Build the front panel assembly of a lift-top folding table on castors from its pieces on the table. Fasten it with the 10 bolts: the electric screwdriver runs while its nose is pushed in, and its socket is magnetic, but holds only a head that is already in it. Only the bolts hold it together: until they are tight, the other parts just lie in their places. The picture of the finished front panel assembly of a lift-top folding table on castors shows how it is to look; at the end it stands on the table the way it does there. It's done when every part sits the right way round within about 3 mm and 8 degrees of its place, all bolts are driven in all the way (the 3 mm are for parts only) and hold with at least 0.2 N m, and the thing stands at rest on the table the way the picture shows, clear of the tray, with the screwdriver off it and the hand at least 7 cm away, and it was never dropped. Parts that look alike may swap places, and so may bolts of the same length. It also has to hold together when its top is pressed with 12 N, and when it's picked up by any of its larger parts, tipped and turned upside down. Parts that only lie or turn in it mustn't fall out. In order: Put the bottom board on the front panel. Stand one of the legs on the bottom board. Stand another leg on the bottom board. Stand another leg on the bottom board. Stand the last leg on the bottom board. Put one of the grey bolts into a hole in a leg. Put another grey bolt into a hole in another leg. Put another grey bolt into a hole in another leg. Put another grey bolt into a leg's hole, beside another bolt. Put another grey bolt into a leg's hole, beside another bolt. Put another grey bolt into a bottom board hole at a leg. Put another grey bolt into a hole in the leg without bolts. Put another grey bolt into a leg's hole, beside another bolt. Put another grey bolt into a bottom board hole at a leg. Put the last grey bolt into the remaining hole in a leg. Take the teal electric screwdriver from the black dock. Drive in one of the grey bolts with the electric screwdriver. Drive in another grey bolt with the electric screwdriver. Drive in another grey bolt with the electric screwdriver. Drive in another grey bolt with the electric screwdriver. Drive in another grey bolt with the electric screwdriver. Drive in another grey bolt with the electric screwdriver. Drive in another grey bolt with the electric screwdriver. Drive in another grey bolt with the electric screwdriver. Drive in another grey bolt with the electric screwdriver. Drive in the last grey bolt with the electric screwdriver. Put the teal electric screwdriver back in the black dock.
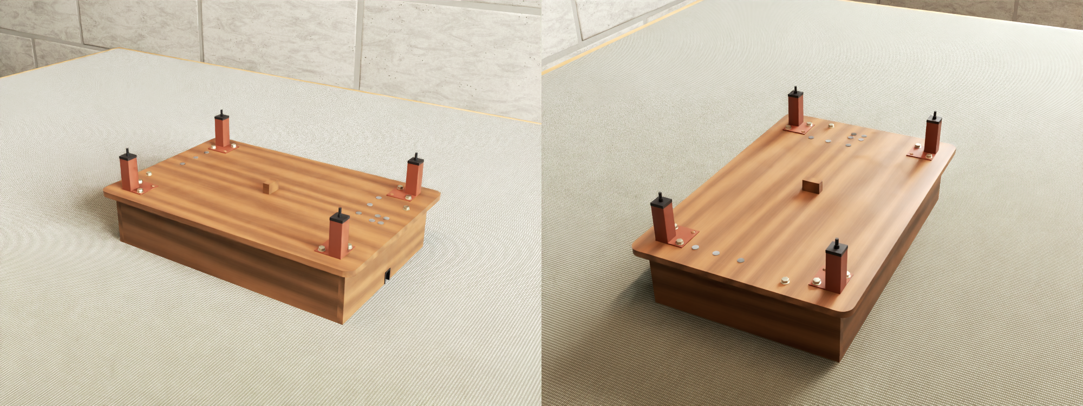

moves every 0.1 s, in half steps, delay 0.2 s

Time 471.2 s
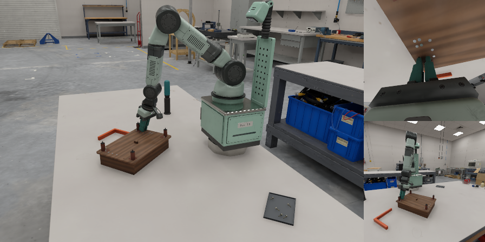C522 R451647584474595518443500418010e486513562

hold
hold
hold
hold
hold
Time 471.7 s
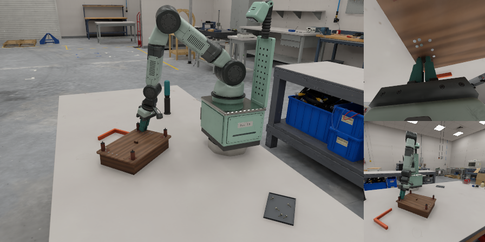C522 R451647584474595518443500418010e486513562

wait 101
R502496499
R507478495
R514464487499498498500
R526464469499494498500
R537472451498488496500
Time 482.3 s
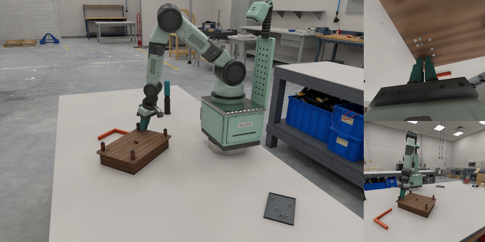C522 R453643583474595518443500418010e489509561

R546484436495478493500
R553496426493468490500
R551502427495460489500
R549504432496454486500
R545502439495452485500
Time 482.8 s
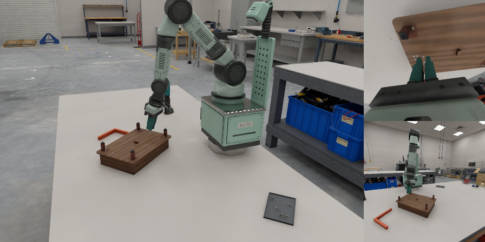C522 R465640566477597509464500407010e497503557

R540502447497454484500
R536502453500454485500
R533502455500454485500
R532500458500454485500
R532500459502454484500
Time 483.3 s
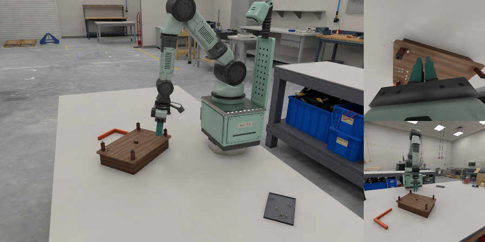C522 R476640551490600500509501400010e499502555

R534502459503454483500
R535502460506454484500
R535502460507452486500
R537502460508454488518
R535500460508456488500
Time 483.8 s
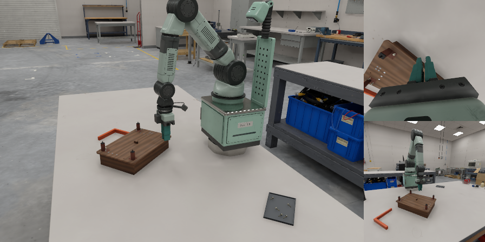C522 R485640540504600503551500414010e501503549

R537500460510454487500
R537500460510454489500
R537500460511454491500
R537500460514452492500
R539500461515452494500
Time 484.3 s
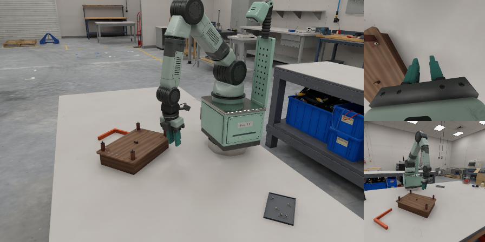C522 R495640529511598516582500443028e506505537

R538500463513454494500
R540502463515454495500
R540500463515454495500
R538500463514454498500
R536502467515454500500
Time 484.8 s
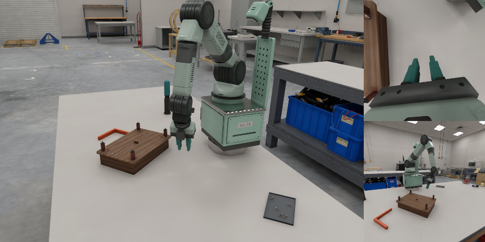C522 R506640519505594533599500485028e516508524

R538502463515454500500
R539502465514454502500
R541502464515452504500
R542502466515454504500
R542502466513454505500
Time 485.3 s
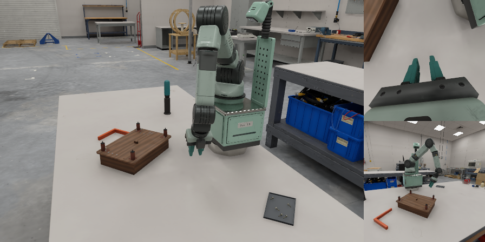C522 R516641509486588545596500529028e530513512

R543502468512454508500
R543502468512454508500
R545504467513454510500
R545502467511454510500
R544504470509454511500
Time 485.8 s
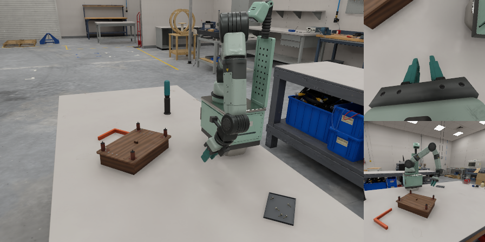C522 R528642500460581544574500567028e548518504

R545504469507454512500
R544504470508454514500
R543504468506454515500
R545506469506452515500
R544506472504454514500
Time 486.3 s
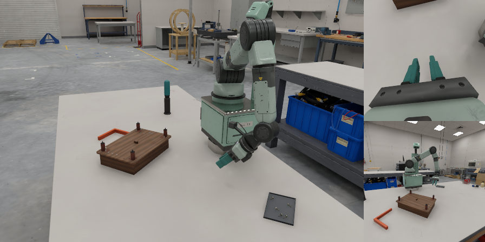C522 R539642492437572529542500591028e563522501

R544508472502454514500
R544506472500454515500
R546508471500454515500
R552510470500452515500
R557514466498454514500
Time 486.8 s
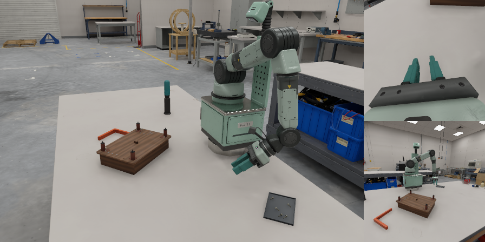C522 R553644483421561496495500600028e587530503

R561516464495456513500
R567518464495460513500
R571520462494464511500
R568522466497472508500e530540504
R555520471498482505500
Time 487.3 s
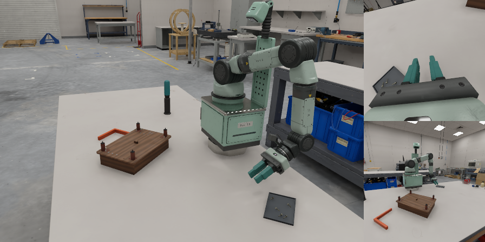C522 R570649473422550462456500590028e605540507

R545520478497488503500e509532496
R534520483498492501500e501528493
R525520487
R516520491500498500500
R508520494
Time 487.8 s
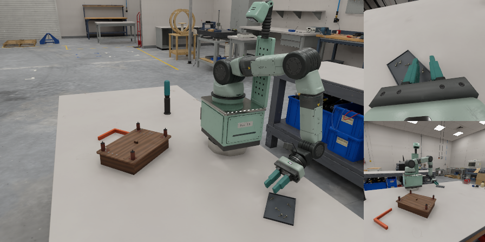C522 R582655468425547454447500585028e607548506

R504518498
R502510499
hold
hold
hold
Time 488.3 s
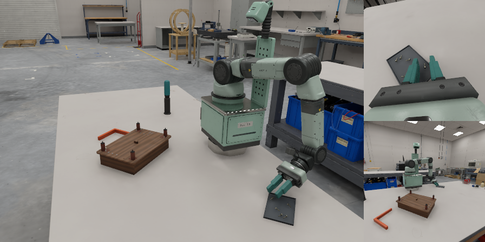C522 R583658467425547453447500585028e608552506

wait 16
R500500500500500500483
R501502497500498500500
R502506495500496500500
R501510497500496500500
R500510500
R500510500
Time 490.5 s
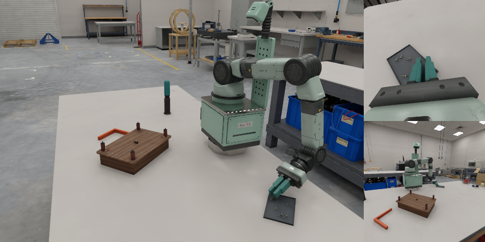C522 R583659466426547452445500584011e608553506

R502508499
R500506500
R500504500
R500504500
R500506500
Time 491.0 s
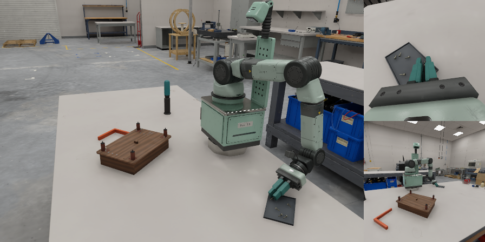C522 R583661466426547451445500584011e609555506

R500508500500500500489
R500500500
hold
hold
hold
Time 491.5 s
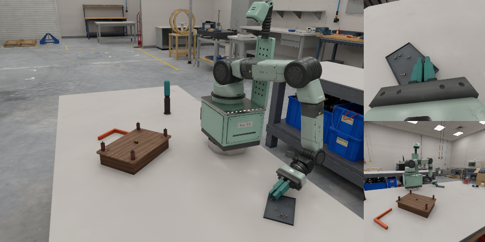C522 R583661466426546451445500584006e609555506

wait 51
R498496501
R491482504
R482466508
R466460517501504497500
R450460524501508497500
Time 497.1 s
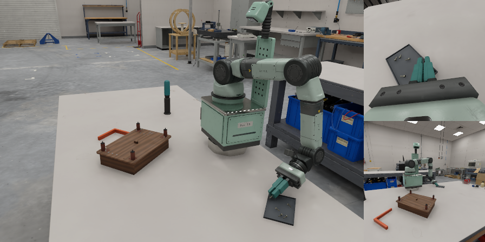C522 R581657467426547451445500583006e608551506

R433462532502512495500
R422460537502520490500
R417464539502526486500
R414468542501532482500
R421474544502538479500
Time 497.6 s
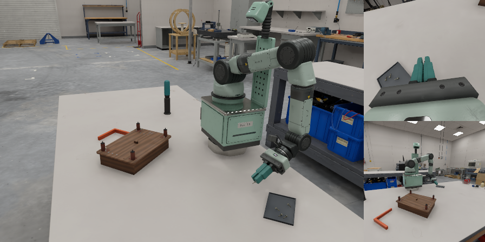C522 R563647476424553463458503591006e596535505

R424478545501542478500
R427482543498542477500
R431486541497542477500
R432488543495544478500
R431488546495544478500
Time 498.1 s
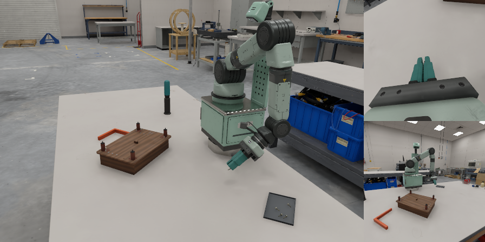C522 R542641488428569490495509599006e575520504

R432490545493542479500
R433490547491542480500
R436492548491542480500
R439494549489542481500
R438494553487544481500
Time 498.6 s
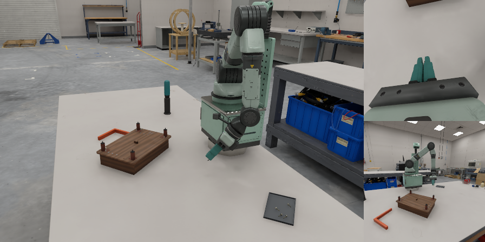C522 R524638501444582511537513592006e554510510

R440494553486542482500
R441496554484544483500
R447498554485542485500
R446498557485542485500
R446498557484544488500
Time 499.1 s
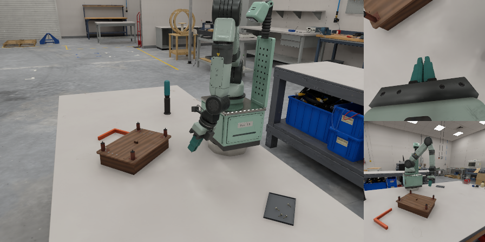C522 R508637515465592518573515567006e536503519

R450500555484542489500
R453500556483542490500
R453500558481544491500
R454500560481544491500
R457500561481542491500
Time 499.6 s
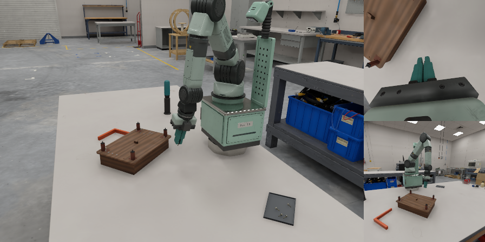C522 R494637531481597513595514529006e521500531

R459500560480542494500
R459500560479542496500
R459500560479544498500
R460500559481544497500
R460498559479542498500
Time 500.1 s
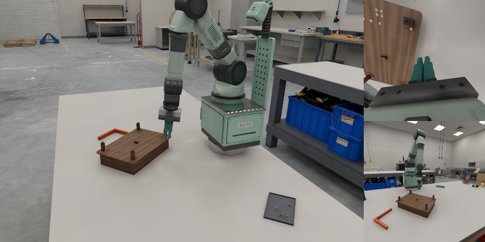C522 R482637548489599499598510486006e506499549

R461498561478542501500
R459498566479544503500
R459498571482542504500
R457498576482538504500
R459498575485532505500
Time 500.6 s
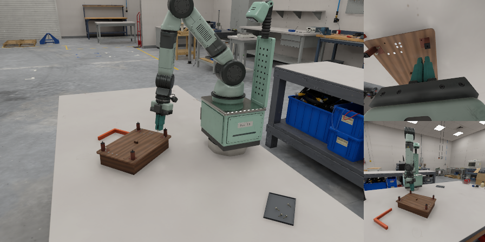C522 R471637565485598485584504446006e497500572

R459498575489526505500
R465504564493518503500
R467508554495512502500
R473516538496506502500
R481524521498504501500
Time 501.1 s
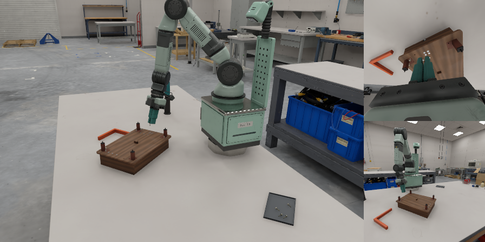C522 R461637584478595479570500429006e494503590

R486526508
R490524502
R495522498
R496516495
R497510497
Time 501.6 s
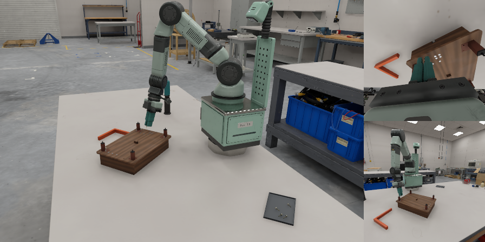C522 R458644587477595478569500427006e488509592

hold
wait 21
R500502500
R499504498
R499506498
R500506500
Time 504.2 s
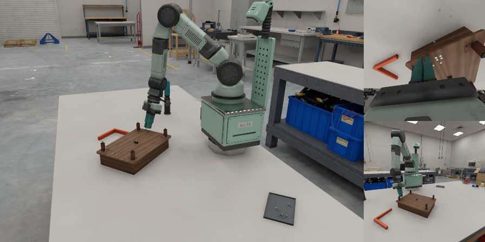C522 R457646586477595478569500427006e487510592

R501504502
R500504500
R500506500
R500504500
R500502500
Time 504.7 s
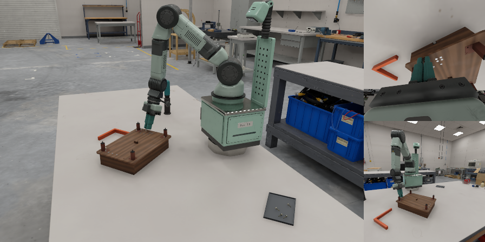C522 R457647586477595478569500427006e486512591

hold
hold
hold
Re505500526
R500500500500500500514
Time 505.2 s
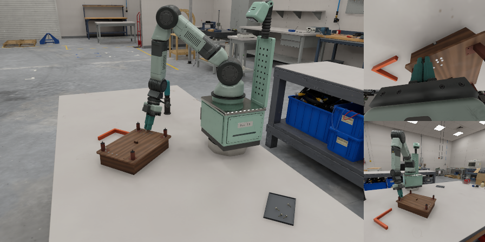C522 R457647586477595478569500427006e486512591

R500500500500500500504
hold
hold
hold
hold
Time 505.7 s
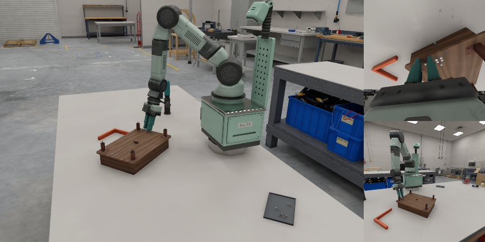C522 R457647586477595478569500427010e486512594

hold
hold
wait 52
R503490501
R508470503
R515454495499500498500
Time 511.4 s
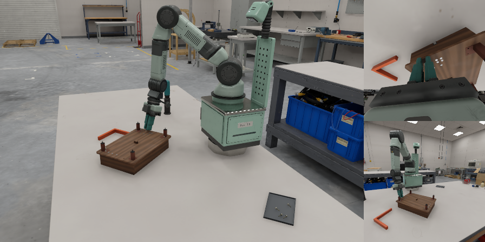C522 R457647586477595478569500428010e487511595

R522448480
R530444458497502497500
R536444438493504494500
R541446425492506492500
R545452419491506489500
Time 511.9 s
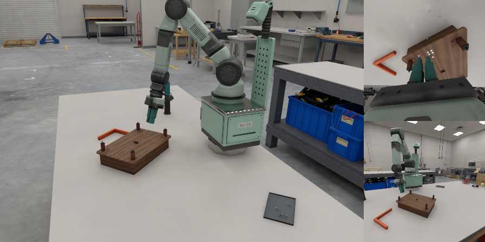C522 R463634580478595477568498427010e500498594

R548456415487508486500
R549460413486510482500
R552464409482512479500
R554468410481514478500
R558472409482514473500
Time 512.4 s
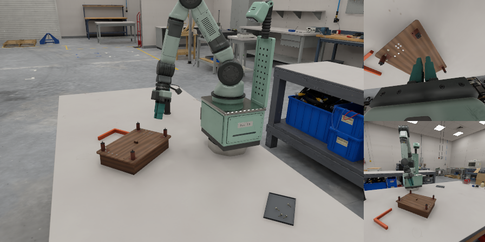C522 R476621557488594468561482423010e512489578

R558474409481514471500
R558478409480516469518
R561482410481516467500
R562484413484514463500
R566486412486514463500
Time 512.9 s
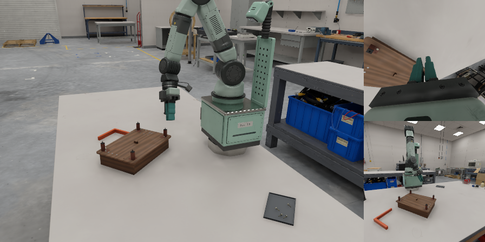C522 R492614532506588453541454421010e517487570

R567490414487516462500
R569494415491518460500
R570498416493518459500
R571502418495518459500e468526466
R573506422497520460500
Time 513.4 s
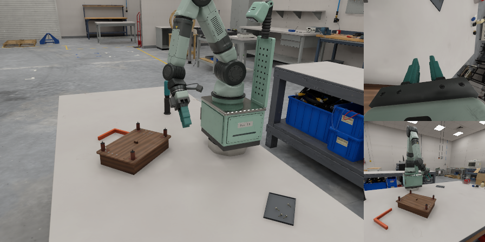C522 R510611508528576441509437423028e513491561

R575508423501520458500
R577514427504520459500
R577518431505522461500
R575524436507522462500
R577530437509522461500
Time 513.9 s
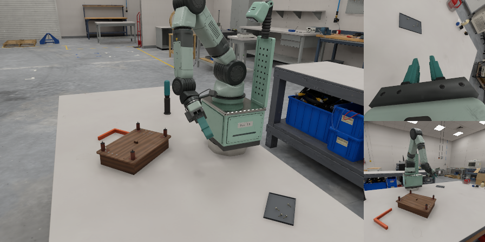C522 R531614487543563435471442424028e504500548

R579534437511524460500
R578538439513524459500e487570421
R574544445514522463500
R573552448515522465500
R570558451515522469500
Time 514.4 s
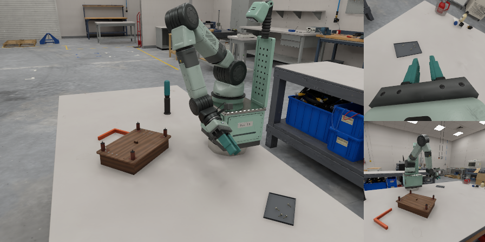C522 R552623470551552431437467429028e500518528

R571562453513520475500e518588422
R567566458511516480500
R560568463509512485500e527584438
R550564469506508489500
R541556475505506491500e528564459
